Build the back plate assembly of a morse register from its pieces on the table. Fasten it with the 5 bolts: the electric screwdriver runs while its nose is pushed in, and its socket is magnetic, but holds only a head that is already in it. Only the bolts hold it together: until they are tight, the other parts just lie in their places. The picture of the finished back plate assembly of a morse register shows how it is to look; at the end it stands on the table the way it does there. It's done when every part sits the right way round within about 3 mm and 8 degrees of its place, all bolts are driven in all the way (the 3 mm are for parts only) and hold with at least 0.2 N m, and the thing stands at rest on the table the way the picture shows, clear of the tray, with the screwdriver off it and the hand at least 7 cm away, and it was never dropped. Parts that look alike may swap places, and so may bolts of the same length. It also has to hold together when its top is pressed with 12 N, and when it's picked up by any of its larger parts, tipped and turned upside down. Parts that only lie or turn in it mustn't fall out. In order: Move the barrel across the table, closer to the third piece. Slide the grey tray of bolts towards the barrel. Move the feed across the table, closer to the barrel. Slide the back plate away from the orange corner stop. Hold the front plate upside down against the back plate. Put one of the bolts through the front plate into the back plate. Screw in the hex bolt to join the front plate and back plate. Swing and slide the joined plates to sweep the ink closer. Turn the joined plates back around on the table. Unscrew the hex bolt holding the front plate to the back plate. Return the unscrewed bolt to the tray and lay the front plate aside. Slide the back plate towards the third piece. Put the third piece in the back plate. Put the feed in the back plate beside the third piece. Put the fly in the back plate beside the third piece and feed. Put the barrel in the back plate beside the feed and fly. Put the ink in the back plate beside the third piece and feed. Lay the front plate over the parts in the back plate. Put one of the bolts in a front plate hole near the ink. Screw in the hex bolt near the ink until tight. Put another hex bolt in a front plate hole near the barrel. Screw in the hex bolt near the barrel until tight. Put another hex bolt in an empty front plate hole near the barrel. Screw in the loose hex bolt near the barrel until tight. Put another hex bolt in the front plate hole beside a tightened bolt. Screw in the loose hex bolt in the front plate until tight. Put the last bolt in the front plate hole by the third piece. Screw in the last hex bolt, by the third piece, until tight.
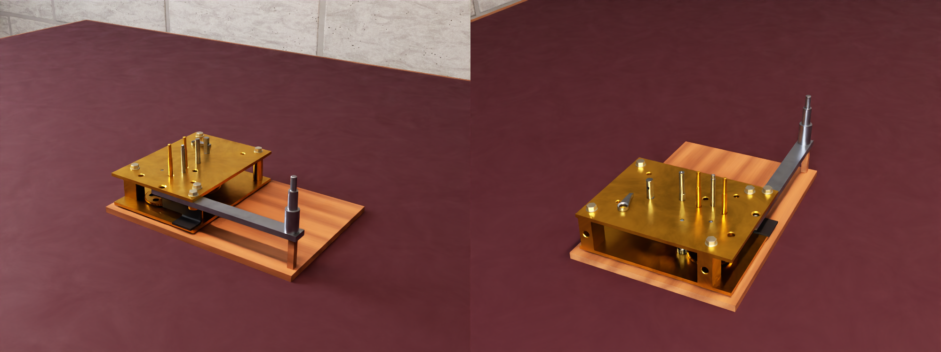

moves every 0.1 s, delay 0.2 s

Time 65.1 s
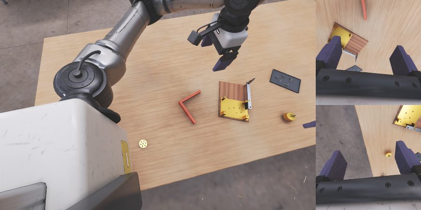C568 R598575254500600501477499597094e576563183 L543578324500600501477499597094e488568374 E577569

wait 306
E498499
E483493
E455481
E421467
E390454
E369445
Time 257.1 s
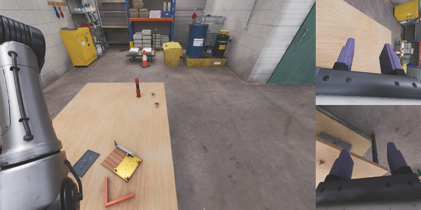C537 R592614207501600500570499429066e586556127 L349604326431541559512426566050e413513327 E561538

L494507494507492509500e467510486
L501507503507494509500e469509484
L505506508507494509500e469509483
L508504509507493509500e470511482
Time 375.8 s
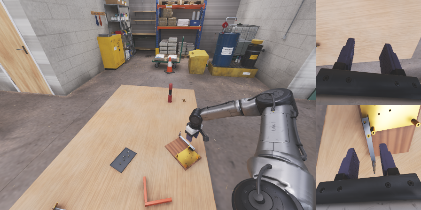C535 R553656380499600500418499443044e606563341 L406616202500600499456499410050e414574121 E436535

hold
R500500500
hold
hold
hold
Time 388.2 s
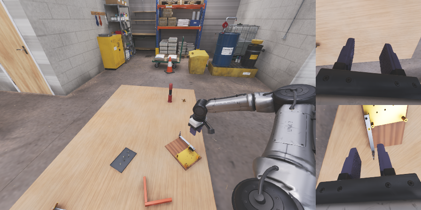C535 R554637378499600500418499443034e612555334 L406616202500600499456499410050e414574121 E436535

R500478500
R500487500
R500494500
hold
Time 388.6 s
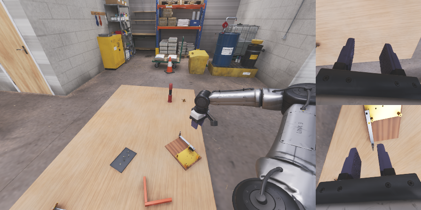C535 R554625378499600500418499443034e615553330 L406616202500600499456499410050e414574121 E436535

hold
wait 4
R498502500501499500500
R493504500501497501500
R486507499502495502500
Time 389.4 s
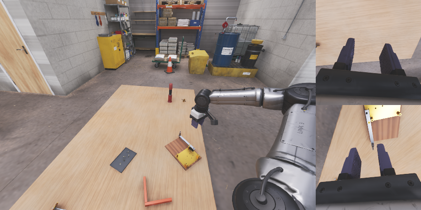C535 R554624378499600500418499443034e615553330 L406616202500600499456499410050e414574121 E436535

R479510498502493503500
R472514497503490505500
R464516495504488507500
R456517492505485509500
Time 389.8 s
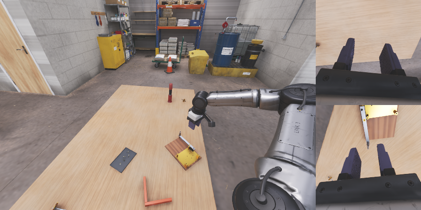C535 R549627378496600502422498438034e613554333 L406616202500600499456499410050e414574121 E436535

R449518487505483510500
R442519481506481512500
R435518475506478515500
R430515466505476518500
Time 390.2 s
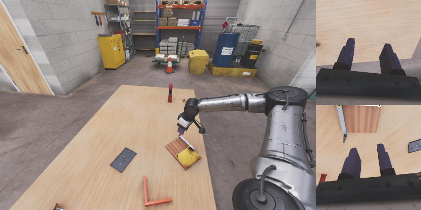C535 R531634374483598506437494422034e607560339 L406616202500600499456499410050e414574121 E436535

R426511456505474520500
R424506445504472523500
R424499433503470525500
R427492421502469528500
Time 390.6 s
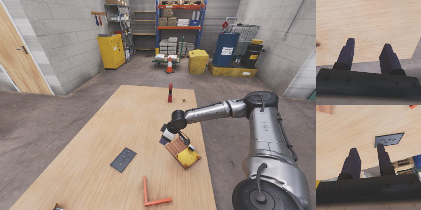C535 R501641360457590504470490405034e596570348 L406616202500600499456499410050e414574121 E436535

R433483409500468531500e457529514
R444474399498467533500
R456464393496466535500e450527509
R470457391495465538500
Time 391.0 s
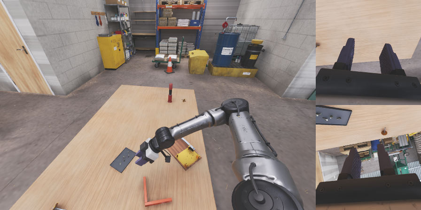C535 R471639328429567480519491402034e579583355 L406616202500600499456499410050e414574121 E436535

R485449395495465541500
R500450405495467542500e448524498
R510455421496470541500e452521495
R516466439498473538500e459519493
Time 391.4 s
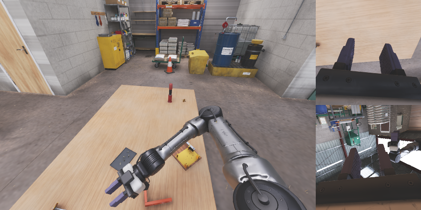C535 R457621283425522438565510425034e558595357 L406616202500600499456499410050e414574121 E436535

R519476453500476536500e464516492
R521487462502478533500e469515491
R522494468504479531500e472514491
R522502472505480529500e474514490
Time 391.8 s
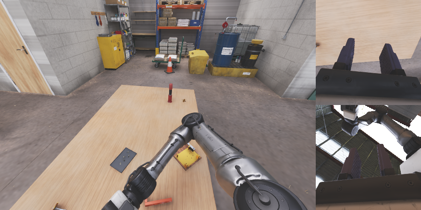C535 R463606255454484412573549453034e539603354 L406616202500600499456499410050e414574121 E436535

R523508475506480527500e475513489
R523513478507480525500e477511489
R521518481507481524500e478511489
R520521484508481522500e479510488
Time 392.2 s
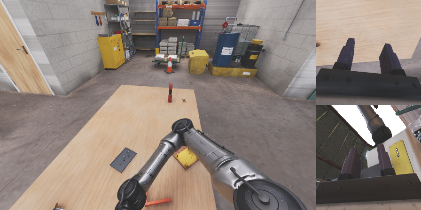C535 R472606242492479403555580478034e528609350 L406616202500600499456499410050e414574121 E436535

R518524487509482521500e480509488
R515525489510484519500e481508489
R512526491510485518500e483508489
R510525494510486516500e484507489
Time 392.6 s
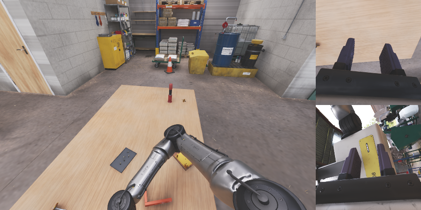C535 R481615235524493403528596500034e519614345 L406616202500600499456499410050e414574121 E436535

R507525496509487514500e486506490
R505523497509489512500e487506490
R503520498508491511500
R501518499507492510500e490504492
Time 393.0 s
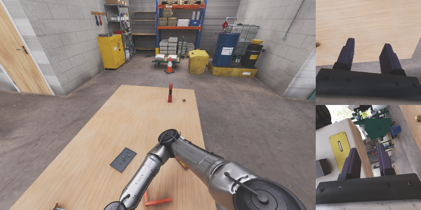C535 R485626232543514411503599517034e513617340 L406616202500600499456499410050e414574121 E436535

R500515500507493508500
R500512499506495506500e494503494
R500509500504496505500
R500506500502498503500
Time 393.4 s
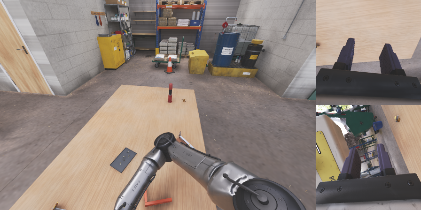C535 R486633232550530419486595526034e508618337 L406616202500600499456499410050e414574121 E436535

R500503500501499502500
hold
R500500500
hold
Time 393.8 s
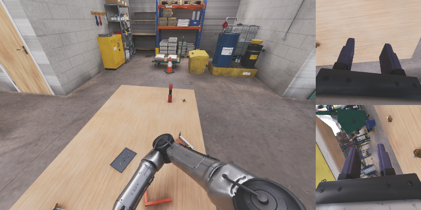C535 R486637232552536422480593530034e507619336 L406616202500600499456499410050e414574121 E436535

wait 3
B502501500
B511504500
B526508500
B540512500
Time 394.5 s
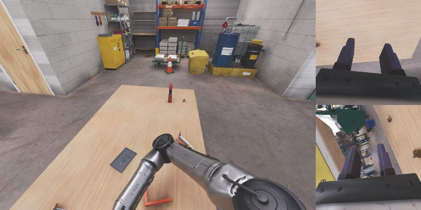C535 R486637232552536422479593530034e507619336 L406616202500600499456499410050e414574121 E436535

B548515500
B547516500
B539513500
B525508500
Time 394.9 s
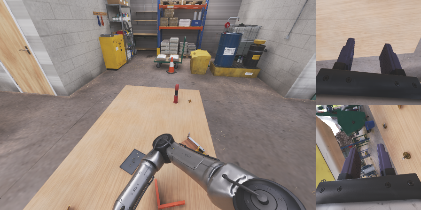C535 R485637232551536422479593530034e510619335 L406616202499600499456499410050e417574120 E436535

B509503501
B500500507
B498499517
B499499528
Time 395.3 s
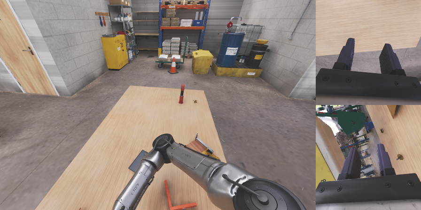C535 R485637232552536422479593530034e508619336 L406616203500600499456499410050e414574121 E436535

B500500539
B500500549
B500500558
B500500565
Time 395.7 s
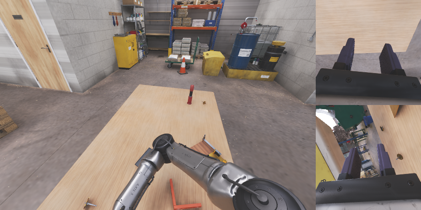C535 R486637232551536422479593530034e510619336 L406616203500600499456499410050e412574123 E436535

B501500570
B501500575
B500500579
B500500580
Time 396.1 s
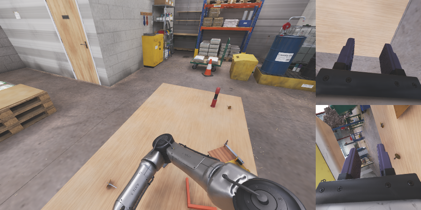C535 R486637232552536422479593530034e511619336 L406616202500600499456499410050e412574124 E436535

B500500580
B500500578
B500500575
B500500571
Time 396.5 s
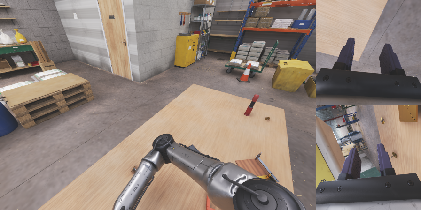C535 R486637232552536422479593530034e511619336 L406616202500600499456499410050e411574124 E436535

B500500565
B500500558
B500500549
B500500539
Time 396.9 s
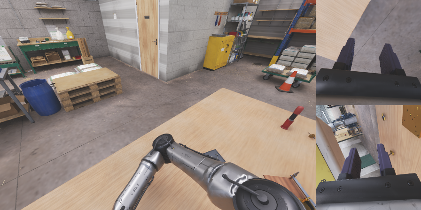C535 R486637232552536422479593530034e510619336 L406616202500600499456499410050e412574123 E436535

B500500529
B500500518
B500500508
hold
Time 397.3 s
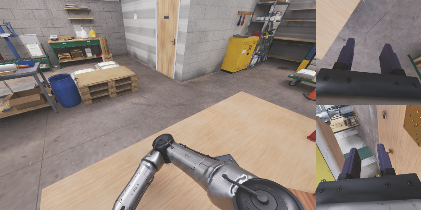C535 R486637232552536422479593530034e508619336 L406616202500600499456499410050e413574122 E436535

hold
hold
hold
hold
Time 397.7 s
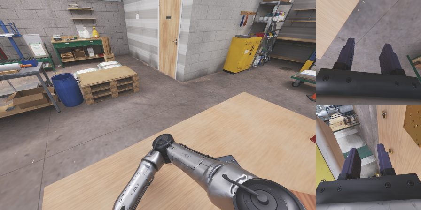C535 R486637232552536422479593530034e507619336 L406616202500600499456499410050e414574121 E436535

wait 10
E504501
E518505
E541511
E568518
E595525
E619531
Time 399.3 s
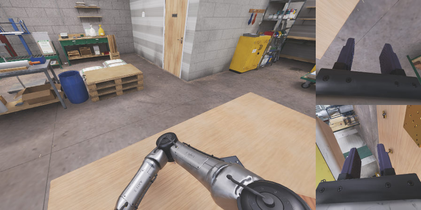C536 R486636233547536419481593531034e514619335 L405616208500600499450499413050e407574127 E440536

E640537
E657541
E669544
E676546
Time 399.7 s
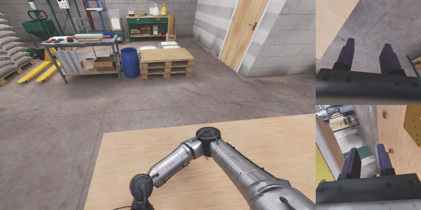C543 R490633239506536407497593536034e561616318 L406613253499600500417499445050e372571179 E467543

E677546
E672545
E661543
E646539
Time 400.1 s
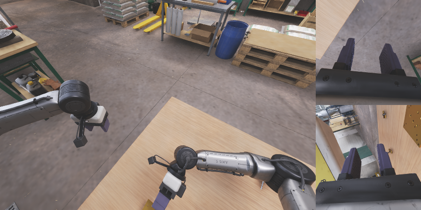C554 R500629244441536428522593529034e605612255 L448609311499600500401499515050e372567279 E509554

E626533
E602527
E575520
E546512
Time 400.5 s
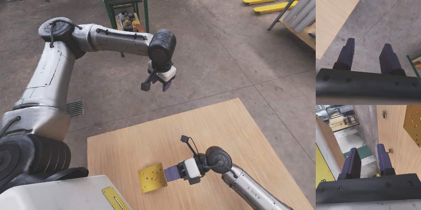C564 R508626244409536478535593509034e598609188 L507606329499600500431499572050e428564349 E547564

hold
hold
hold
hold
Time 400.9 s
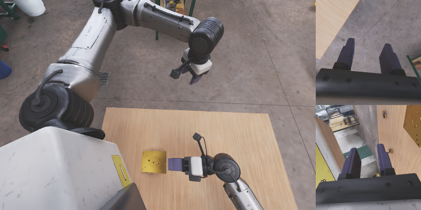C568 R510625242407536502536593500034e583608165 L532605325500600501452499588050e460563365 E562568

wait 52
R500501500500500500490
R500507500
R499515500499500500500
R498524501499501499500
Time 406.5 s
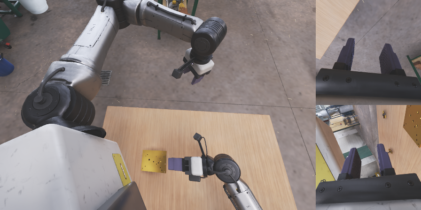C568 R510626242407536503536593500034e582608164 L532605324500600501453499588050e461563365 E562568

R497530503499501499500
R498529503499501499500
R499522502499501499500
R501512501
